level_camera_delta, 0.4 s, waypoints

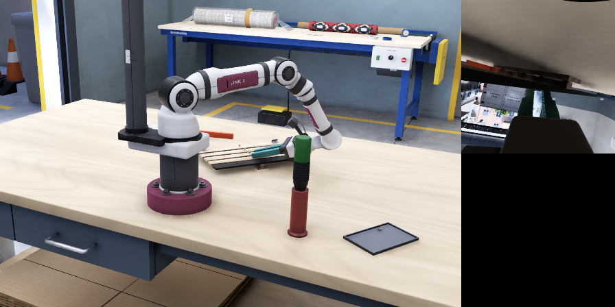R 93 565 1679, -87 32 38, -35 14 -93, 12. Camera 600, 1 32 95, 100 -2 0

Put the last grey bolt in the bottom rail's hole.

R507470488505499495500
